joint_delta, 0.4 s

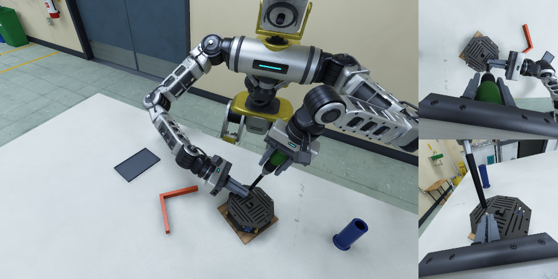R joints 47 36 -66 93 -65 40 -67, 447 21 75, 5 93 -37, 100 -5 2, 3. L joints 85 33 -68 99 -86 95 57, 446 71 225, 3 -27 -96, -17 -95 26, 36. Torso joints 348. Base. Camera 856 24 658, -70 -21 -68, -32 95 4

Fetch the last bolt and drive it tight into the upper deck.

R501500497498496501503503 L493500496502493493500490 B500500500
